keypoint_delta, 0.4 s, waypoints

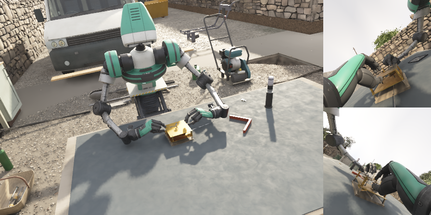R -94 737 1108, 88 45 11, 45 -89 6, 4, tips 15 33 124, 16 60 125, 6 44 74, -10 40 66, -22 39 59. L 54 723 1123, -82 51 -27, 48 86 17, 16, tips 15 -31 124, 24 -62 125, 6 -62 125, -10 -40 66, -21 -39 59. Base. Camera 1563, -7 47 88, 99 14 0

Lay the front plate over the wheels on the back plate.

R500500500498504500502496501t500500500i500501500m500500500r500500500l501500500 L485460530510493469517500466t500497500i500501500m500501500r500500500l500499500 B500500500
